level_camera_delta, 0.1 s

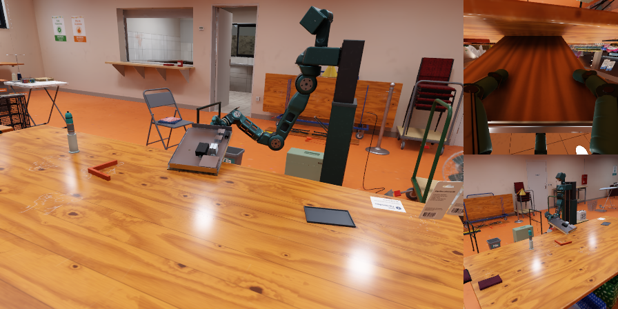R -71 380 1356, -20 2 -98, 85 -50 -18, 120, tips 0 -69 152, 59 34 152, -59 34 152. Base. Camera 494, 2 34 94, 100 -5 0

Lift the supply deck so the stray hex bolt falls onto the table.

R500489496502500500485t500504501i496498501m500500500 B500500500
